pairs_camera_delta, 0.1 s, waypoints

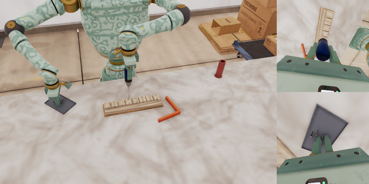R -435 56 1300, -1 72 69, 11 69 -72, 13. L -47 -86 1145, -3 73 69, -23 -67 70, 37. Base. Camera 1711, 0 -73 -69

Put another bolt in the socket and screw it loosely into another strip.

R: position x=-1 y=+0 z=+1 grip=-10 | L: position x=+0 y=-1 z=-1 grip=-10 | base forward=+0 left=+0 turn_left=+0.0
